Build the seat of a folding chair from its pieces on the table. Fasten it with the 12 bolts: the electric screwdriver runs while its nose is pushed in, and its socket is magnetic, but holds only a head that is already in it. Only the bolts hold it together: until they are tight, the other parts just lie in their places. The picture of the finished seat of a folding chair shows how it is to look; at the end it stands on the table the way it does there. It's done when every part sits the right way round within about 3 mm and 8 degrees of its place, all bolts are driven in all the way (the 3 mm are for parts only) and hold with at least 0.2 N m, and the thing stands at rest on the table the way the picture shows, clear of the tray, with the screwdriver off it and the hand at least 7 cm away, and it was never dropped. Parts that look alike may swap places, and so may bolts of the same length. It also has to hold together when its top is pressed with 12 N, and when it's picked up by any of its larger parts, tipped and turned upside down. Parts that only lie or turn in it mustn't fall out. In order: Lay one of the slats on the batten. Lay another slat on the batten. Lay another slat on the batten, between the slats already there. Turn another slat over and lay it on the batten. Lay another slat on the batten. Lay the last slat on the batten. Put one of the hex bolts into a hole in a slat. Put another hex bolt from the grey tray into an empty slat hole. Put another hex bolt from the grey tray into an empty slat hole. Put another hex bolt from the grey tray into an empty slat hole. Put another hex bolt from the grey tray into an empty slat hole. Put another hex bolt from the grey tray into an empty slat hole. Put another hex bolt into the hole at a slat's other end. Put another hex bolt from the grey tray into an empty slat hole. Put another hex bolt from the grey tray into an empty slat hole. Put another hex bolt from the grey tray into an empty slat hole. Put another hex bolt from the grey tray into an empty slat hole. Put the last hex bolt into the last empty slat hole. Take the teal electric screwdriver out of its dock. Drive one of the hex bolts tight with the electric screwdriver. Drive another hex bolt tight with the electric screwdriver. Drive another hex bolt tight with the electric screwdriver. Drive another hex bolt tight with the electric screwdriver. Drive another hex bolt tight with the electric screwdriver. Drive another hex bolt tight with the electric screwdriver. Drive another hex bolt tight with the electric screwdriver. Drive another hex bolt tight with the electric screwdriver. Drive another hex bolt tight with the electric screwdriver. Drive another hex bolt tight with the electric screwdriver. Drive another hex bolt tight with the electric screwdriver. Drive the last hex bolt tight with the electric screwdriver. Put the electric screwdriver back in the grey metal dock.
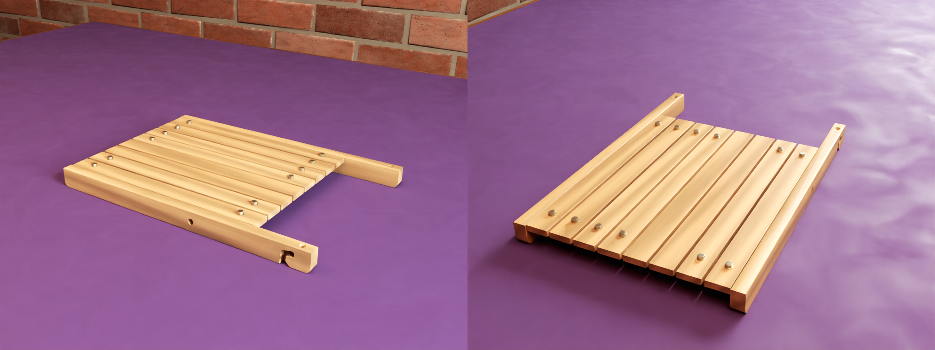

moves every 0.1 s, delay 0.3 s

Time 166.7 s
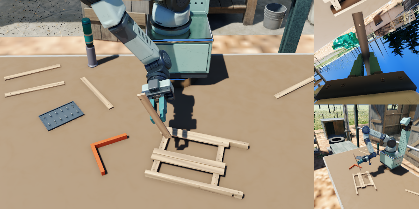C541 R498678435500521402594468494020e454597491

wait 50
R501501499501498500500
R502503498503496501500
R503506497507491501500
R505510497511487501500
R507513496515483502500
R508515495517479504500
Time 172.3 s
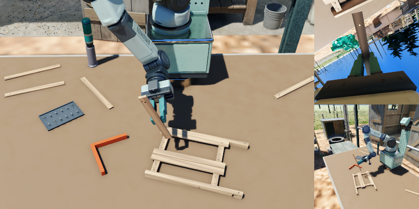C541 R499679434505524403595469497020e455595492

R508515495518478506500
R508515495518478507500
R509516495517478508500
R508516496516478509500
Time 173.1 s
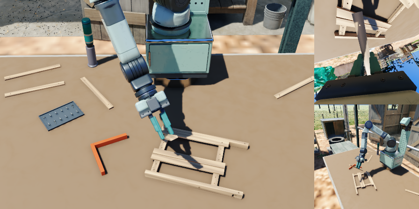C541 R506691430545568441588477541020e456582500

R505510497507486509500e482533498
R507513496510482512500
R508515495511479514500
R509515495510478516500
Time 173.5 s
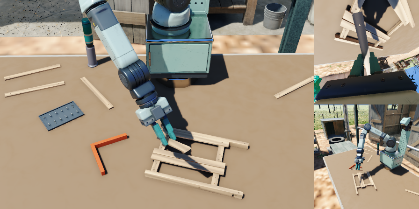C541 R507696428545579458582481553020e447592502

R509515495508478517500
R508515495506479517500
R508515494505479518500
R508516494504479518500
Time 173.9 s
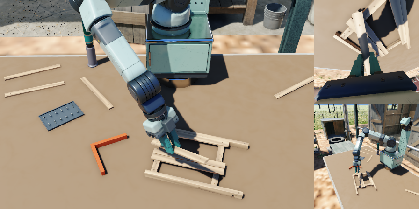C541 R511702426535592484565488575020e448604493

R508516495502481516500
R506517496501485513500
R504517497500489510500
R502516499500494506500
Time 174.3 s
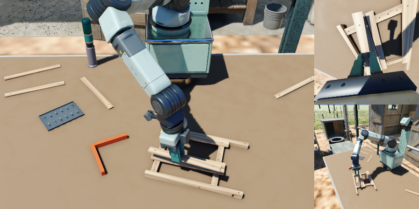C541 R515709424513599499540496591020e463607480

R500512500500497503500e504509496
R500508500
R500505500
hold
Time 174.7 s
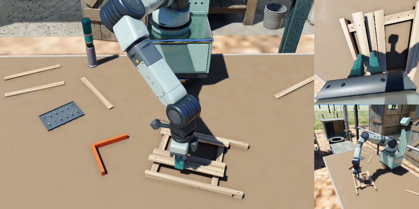C541 R516716423500600500527500596020e473609474

hold
hold
hold
hold
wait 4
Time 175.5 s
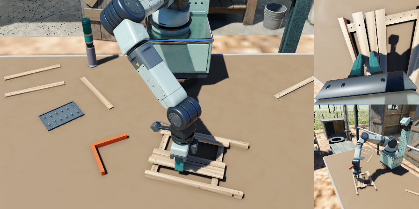C541 R516717423500600500527500596020e473611474

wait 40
R501501500
R501503500
R500504500
R500505500
R500505501
R500504501
hold
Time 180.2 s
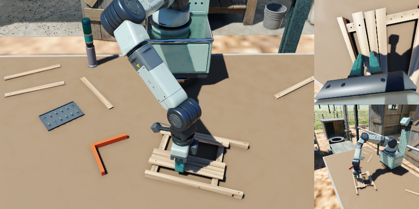C541 R516719423500600500527500596020e474612473

hold
hold
hold
hold
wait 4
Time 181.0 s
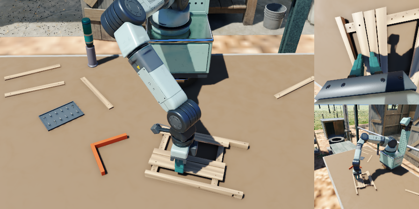C541 R516720423500600500527500596020e474613473

hold
hold
hold
hold
hold
hold
hold
hold
hold
hold
hold
hold
hold
hold
hold
hold
hold
hold
hold
hold
hold
hold
hold
hold
hold
hold
hold
hold
hold
hold
hold
hold
hold
hold
hold
hold
hold
hold
hold
hold
hold
hold
R500500499
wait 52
R500500500500500500514
R500500500500500500504
hold
hold
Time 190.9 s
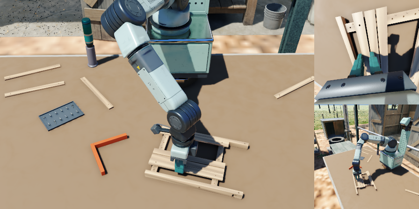C541 R516720423500600500527500596020e474613473

hold
hold
hold
hold
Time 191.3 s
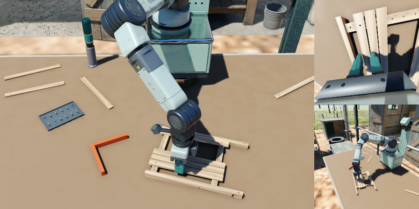C541 R516720423500600500527500596024e474613473

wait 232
R500499500
R500496500
R498492503500501500512
R492489508500502500500
R486489514500503500500
R479490522500504500500
R474491528500505500500
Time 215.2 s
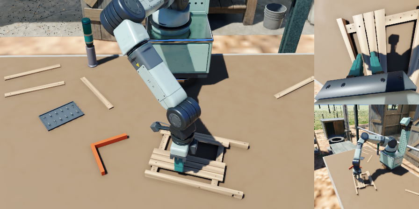C541 R516718424500600500528500596030e474611473

R471493531500505500500e475481522
R469495533500506500500
R470497534500506500500
R470499534501506500500
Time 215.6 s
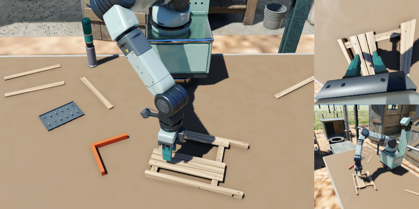C541 R506713434500600500534501594036e467603480

R470500535501507499500e479487524
R471501534500507500500
R471501533500506500500
R471500533501506500500e483490525
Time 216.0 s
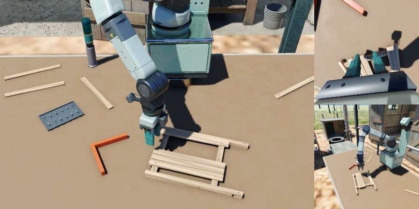C541 R492712449500600500542500591036e457595490

R471500533501506500500
R471500533500506500500
R471500535500506500500
R471500535500506500500e487491529
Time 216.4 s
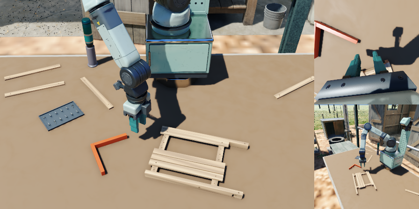C541 R480713463500600500551500586036e449590501

R473499535500506500500
R474499536501506500500
R474500537501506500500e490492530
R473501537500506500500
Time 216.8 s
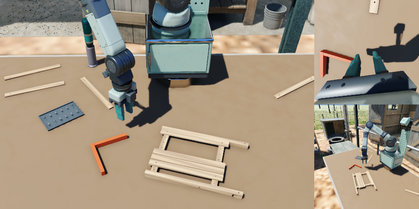C541 R467713478500600499559500581036e443585513

R472501537500506500500
R473501536500506500500
R474502535500506500500e493497530
R473504536500506500500
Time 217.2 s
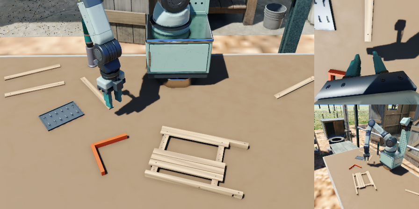C541 R455713495500600500566500575036e439581526

R472506537501506500500
R473507536501507500500
R476508534500506501500e494505527
R480509530500505501500
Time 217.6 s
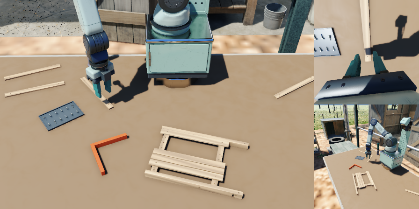C541 R443714510501600499573500569036e436580539

R485510522500504500500
R490510514
R495508507500501500500
R498505503
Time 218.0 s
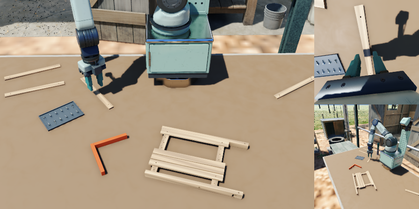C541 R433718524500600500578500562036e433581550

R499502501
hold
hold
hold
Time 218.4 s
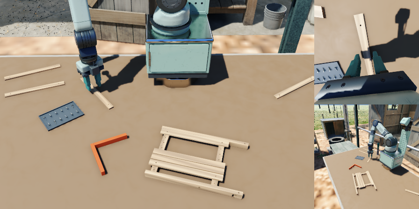C541 R431721527500600500579500561036e431584553

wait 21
R500503500
R500506500
R500510500
R501511500
R501508499
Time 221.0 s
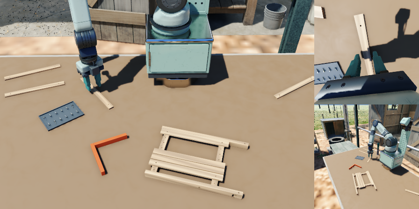C541 R431721527500600500579500561036e431585553

R500505499
R500504500
hold
R500502501
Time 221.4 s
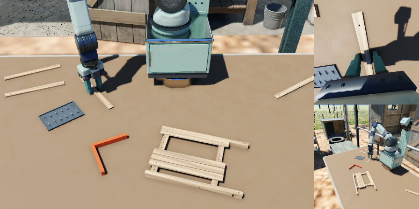C541 R431725527500600500579500561036e429589554

hold
hold
hold
hold
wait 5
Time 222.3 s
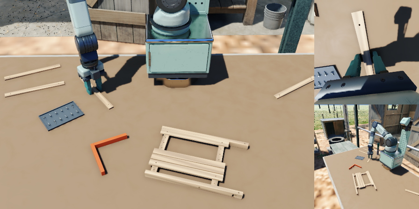C541 R431726527500600500579500561036e428590554

R500502501500500500492
R500501501
R500500500
R500498500
hold
R500499500
hold
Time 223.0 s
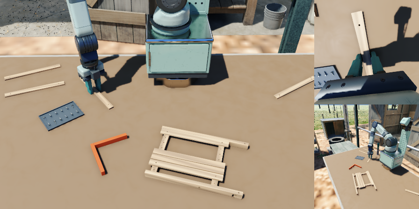C541 R431726527500600500579500561028e428590554

R500500499500500500486
hold
R500500500
hold
hold
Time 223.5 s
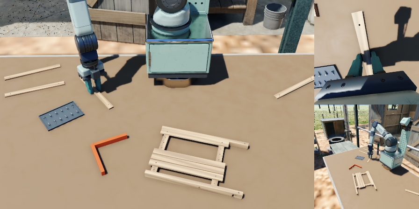C541 R431725527500600500579500561027e429589553

hold
R500500500500500500490
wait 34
R500499500
R500496500
R500492499
R500485498499500500500
R502478496498500500500
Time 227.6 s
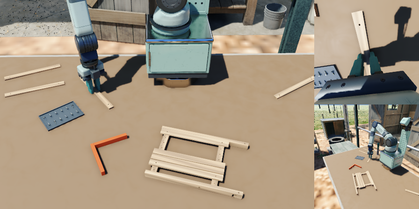C541 R431725527500600500579500561021e429589553

R503469494497500499500e519470505
R505462491495500499500
R507459487492500498500
R508458482490500498500
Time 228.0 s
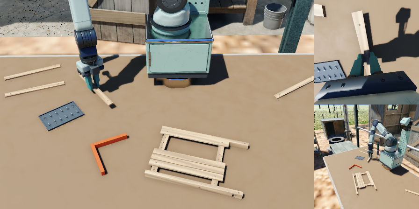C541 R431719526500600498579501561021e433582552

R508459479489500498500
R510460476488500498500
R512466470484500497500
R514473465481500496500
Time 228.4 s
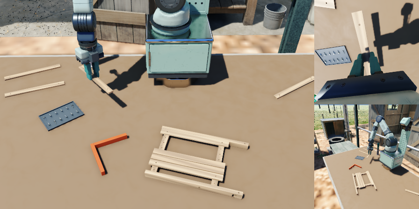C541 R434701520502599488579506561021e442569562

R517482459478500496500
R520491456476500496500
R522496456474500496500
R523498456474500496500
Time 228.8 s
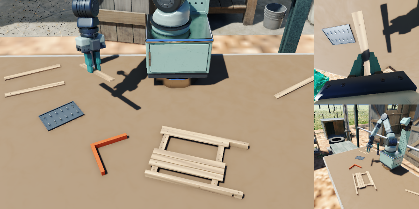C541 R439686508506594466580516558021e448567577

R524499457475500495500
R524499458476500496500
R524498460477500496500
R525496462477500496500
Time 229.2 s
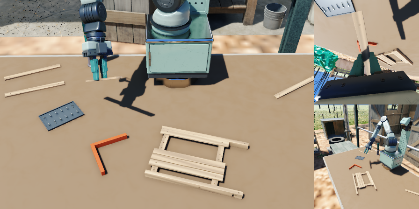C541 R448683489510575435581531550021e441575578

R522493466480500497500
R519492470482500497500
R513493479487500498500
R509494487492500498500
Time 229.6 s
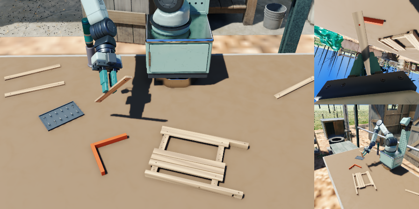C541 R459682472514548413583541537021e429591570

R505496494496500499500
hold
hold
hold
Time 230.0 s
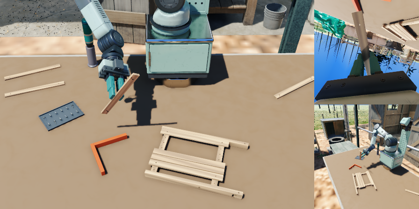C541 R465679462516529406585545528021e423604565

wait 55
R500500499500501500500
R500501494501503500500
R502502488503505500500
R504504477506510500500
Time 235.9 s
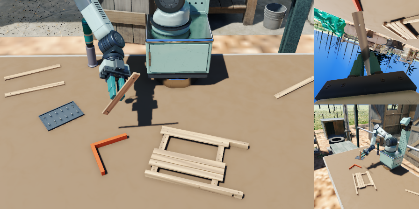C541 R465679461515528405585545527021e423604564

R506506467508516500500
R509508460510521500500
R511510459512524499500e527490412
R512511461513525498500
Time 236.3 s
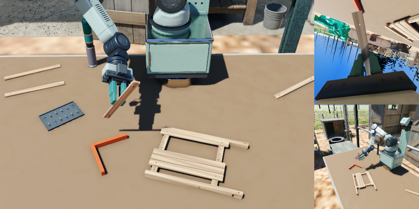C541 R467680454505534406588543521021e424601553

R514512462513526497500e538498427
R516512465513527496500
R518512468513528494500e539507445
R520512472512528492500
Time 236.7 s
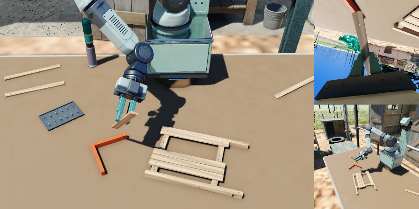C541 R471684437475550417592540496021e434597517

R521513478511527491500
R524514481510527490500e529522466
R524514485509526489500
R524514489507526488500
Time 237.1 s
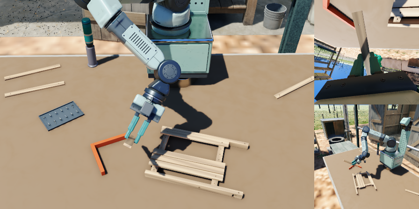C541 R479690424452567444587534466021e451600493

R524513493506526488500
R524512497505526487500e516524485
R525512501504526487500
R527513506502526487500
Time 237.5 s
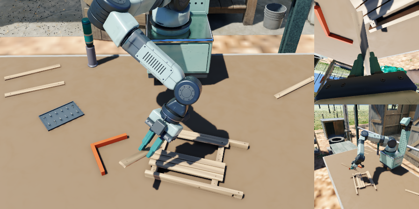C541 R490696418448581474573527437021e463610479

R529512511500526486500
R530511517499526486500e497517499
R532511521499527486500
R534511525497526486500
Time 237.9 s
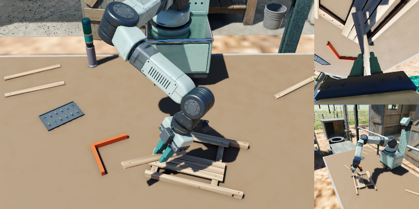C541 R501701419459591497547518413021e470619474

R534511528495526487500
R533511530495525488500e485513508
R531512530495523489500
R526514527495520491500
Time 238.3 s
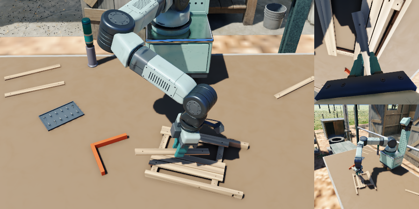C541 R516706429481598506512508401021e467625475

R520516522496515493500
R512516513497509496500
R506514506498505498500e498513502
R502511503
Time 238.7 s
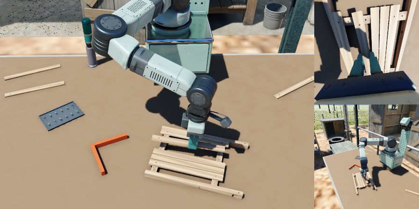C541 R528712441497600502480501402021e462630478

R500506501
R500502500
R500501500
hold
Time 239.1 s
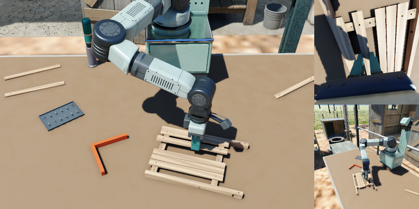C541 R530718444500600500473499404021e460635478

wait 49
R500501500
R500503499
R500504499
R500504500
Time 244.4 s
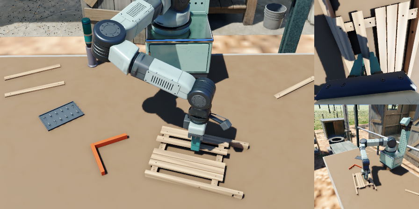C541 R530718444500600500474499404021e461636478

R500503500
R500503500
hold
hold
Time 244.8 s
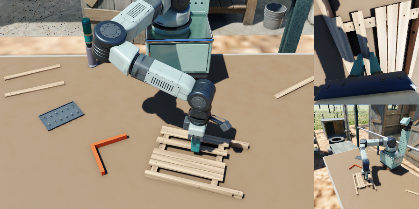C541 R531719444500600500474500404021e461636478

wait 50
R501500501500501500500
hold
hold
hold
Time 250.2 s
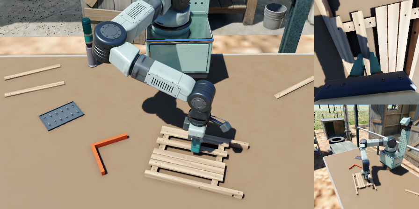C541 R531720444500600500474499404021e461637478

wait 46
R500500500500500500514
R500500500500500500504
hold
hold
hold
hold
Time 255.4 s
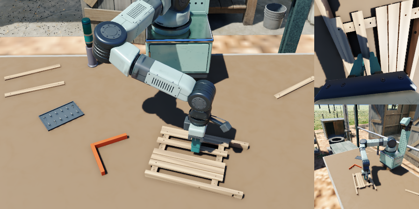C541 R531720444500600500473499404023e461637478

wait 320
R500499500
R501496500
R503492502500500500511
R507489506500498500500
R514488511500496500500
R523489517500494500500e510497494
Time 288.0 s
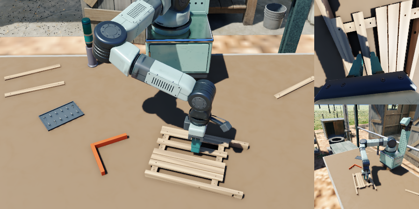C541 R531719444500600500473499404025e461636478

R529491522500492500500
R532493526501491500500
R534495527501491500500e523499488
R535496527500491500500
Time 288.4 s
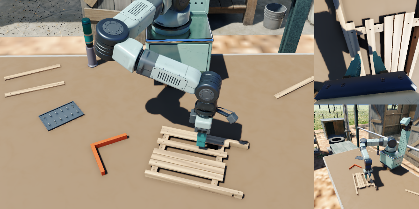C541 R537715449500600499478499402036e464634476

R535497527500490500500e527502488
R535498527500490500500
R534499526500490500500
R534500527500490500500e533505490
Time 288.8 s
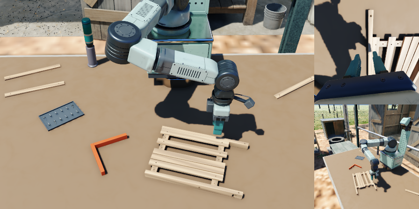C541 R552712461499600500492500400036e474633471

R534501527500491499500
R534501527501491499500
R535501528501490500500e539505494
R534500527500490500500
